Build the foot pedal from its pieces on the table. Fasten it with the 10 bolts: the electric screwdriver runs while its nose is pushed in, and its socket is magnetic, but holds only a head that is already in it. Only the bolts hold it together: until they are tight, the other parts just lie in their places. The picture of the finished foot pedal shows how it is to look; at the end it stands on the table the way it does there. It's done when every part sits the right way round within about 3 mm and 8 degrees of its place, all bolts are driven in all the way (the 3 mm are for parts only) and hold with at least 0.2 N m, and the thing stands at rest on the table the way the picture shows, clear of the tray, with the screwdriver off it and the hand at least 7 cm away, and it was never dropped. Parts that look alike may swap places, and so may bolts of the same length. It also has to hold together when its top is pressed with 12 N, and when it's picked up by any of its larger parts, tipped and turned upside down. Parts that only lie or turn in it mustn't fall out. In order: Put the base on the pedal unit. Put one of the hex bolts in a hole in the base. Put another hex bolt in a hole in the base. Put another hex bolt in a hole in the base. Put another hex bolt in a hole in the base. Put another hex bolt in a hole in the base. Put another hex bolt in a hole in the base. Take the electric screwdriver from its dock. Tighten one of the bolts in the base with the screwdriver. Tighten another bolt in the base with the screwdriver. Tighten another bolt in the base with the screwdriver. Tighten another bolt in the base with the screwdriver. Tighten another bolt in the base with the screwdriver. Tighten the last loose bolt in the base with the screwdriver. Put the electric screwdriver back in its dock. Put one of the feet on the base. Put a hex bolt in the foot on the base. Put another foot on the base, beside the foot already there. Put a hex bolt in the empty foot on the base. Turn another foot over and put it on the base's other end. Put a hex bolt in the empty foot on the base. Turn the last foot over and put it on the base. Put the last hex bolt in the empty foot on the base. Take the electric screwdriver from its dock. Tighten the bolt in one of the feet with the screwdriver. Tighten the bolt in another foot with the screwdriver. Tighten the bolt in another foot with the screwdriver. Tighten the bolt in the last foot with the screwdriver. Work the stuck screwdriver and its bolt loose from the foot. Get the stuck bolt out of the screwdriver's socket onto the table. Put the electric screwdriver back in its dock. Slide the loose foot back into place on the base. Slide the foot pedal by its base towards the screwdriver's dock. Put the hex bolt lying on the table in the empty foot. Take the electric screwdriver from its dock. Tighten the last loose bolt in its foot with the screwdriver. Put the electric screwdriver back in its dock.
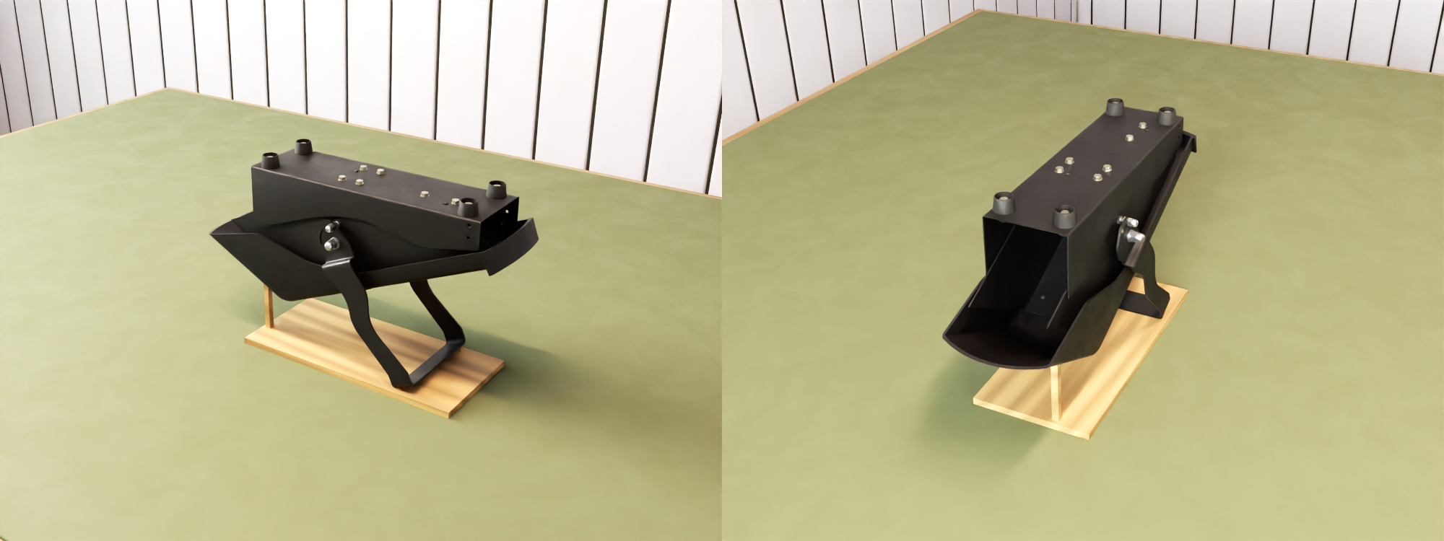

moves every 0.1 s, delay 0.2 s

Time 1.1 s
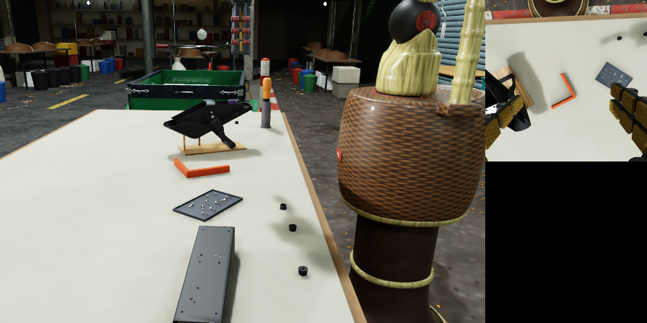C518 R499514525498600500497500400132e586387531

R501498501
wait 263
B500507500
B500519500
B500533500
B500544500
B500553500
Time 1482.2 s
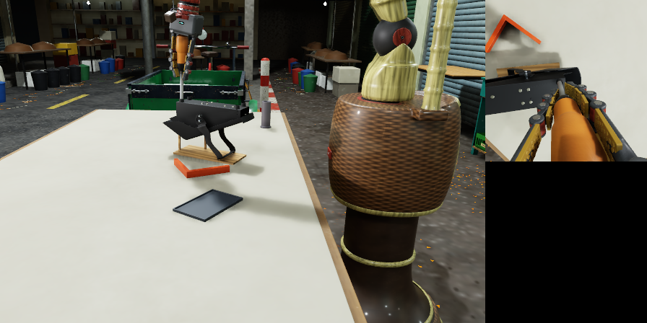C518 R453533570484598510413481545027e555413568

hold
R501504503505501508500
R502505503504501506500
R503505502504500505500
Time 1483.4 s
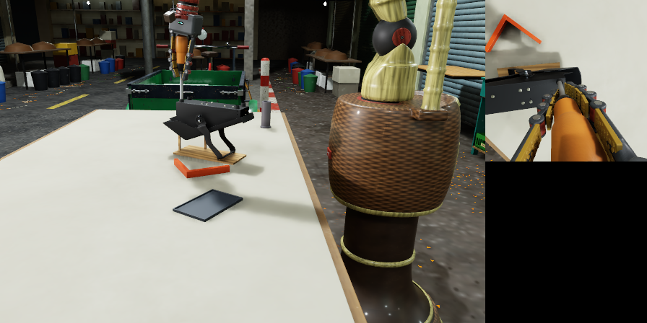C518 R452533570485598510412482545027e555413568

hold
hold
hold
hold
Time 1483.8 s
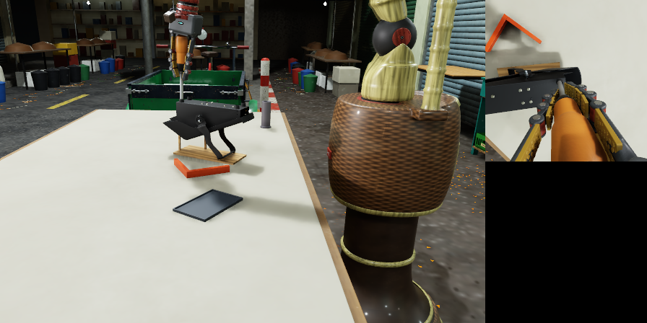C518 R452533570485598510412482545027e555413568

hold
hold
hold
hold
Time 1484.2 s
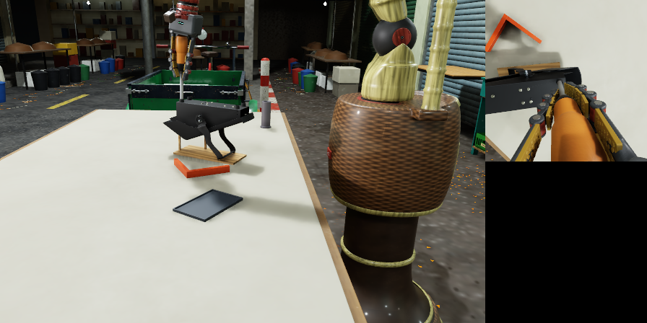C518 R452533570485598510412482545027e555413568

hold
hold
hold
hold
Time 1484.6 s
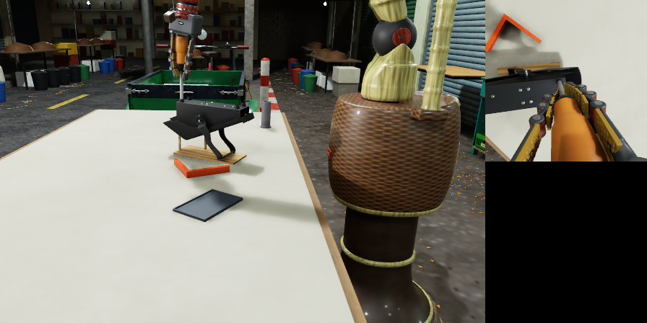C518 R452533570485598510412482545027e555413568

hold
hold
R504506501502501503500
R505506500502501502500
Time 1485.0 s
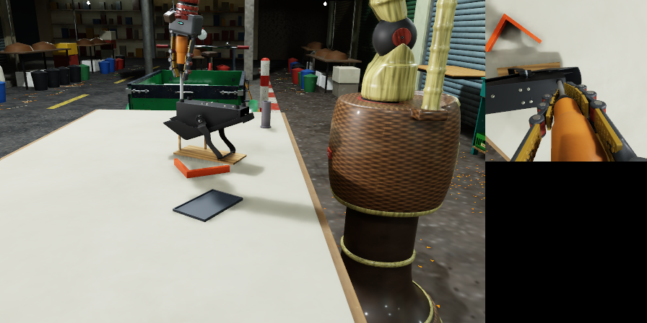C518 R453533570485598510412482545027e555413568

R505506500501500500500
R506506500500500499500
R506506500500500499500
hold
